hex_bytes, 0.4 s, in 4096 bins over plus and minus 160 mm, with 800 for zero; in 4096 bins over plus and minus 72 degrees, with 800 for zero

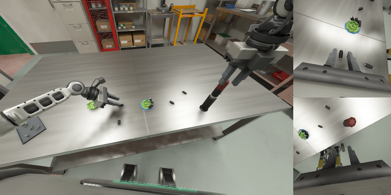R 291 227 264, 0 100 0, 100 0 -9, 34. L -168 448 345, 68 71 20, 28 0 -96, 34. Base. Head 5 50. Camera 497, 0 77 64, 100 0 0

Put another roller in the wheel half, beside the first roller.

800800800800800800AFB79C80B86282C8017D5B1F800800800800800
